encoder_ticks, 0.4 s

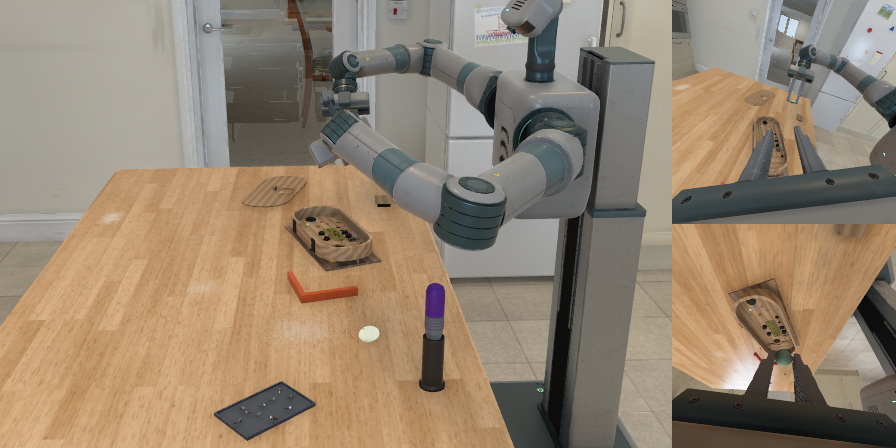R joints 110 76 -104 119 -52 65 133, 474 -273 970, 1 65 -76, -99 8 6, 32. L joints 90 60 -78 120 -44 44 -17, 505 83 1074, 0 -92 -40, -89 -18 42, 37. Torso joints 598. Base. Camera 562 1777 1562, -3 -93 -36, -100 3 -1
3301,2909,860,3404,1455,2790,3556,32,3067,2728,1158,3419,1542,2545,1859,37,598,0,0,2048

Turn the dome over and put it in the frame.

3277,2829,888,3447,1554,2610,3476,30,2971,2841,1241,3373,1895,2562,1880,23,595,0,0,2048
